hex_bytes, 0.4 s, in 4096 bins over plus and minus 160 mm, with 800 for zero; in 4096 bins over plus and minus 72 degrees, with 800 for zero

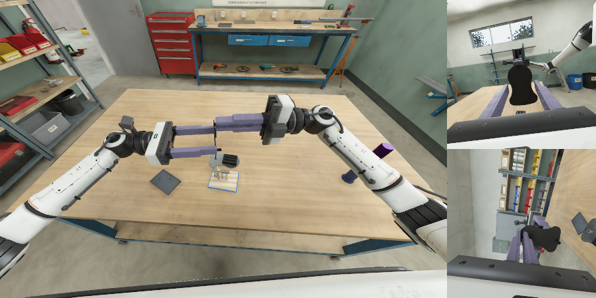R -8 248 303, -100 0 -6, 0 100 1, 8. L -32 302 301, 100 -2 6, 6 -1 -100, 71. Base. Head -4 49. Camera 590, 0 75 66, 100 0 0

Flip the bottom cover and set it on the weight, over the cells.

800800800800800800FFF8008008008008008008AC800800800800800
